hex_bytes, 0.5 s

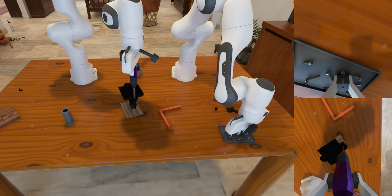R -56 383 672, 0 100 0, -19 0 -98, 32. L 464 654 555, 0 100 0, 91 0 41, 2. Camera 669, 1 63 78, 100 -1 0

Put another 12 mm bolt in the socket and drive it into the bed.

7FE80A832800800800B428018017F5800800800FFF
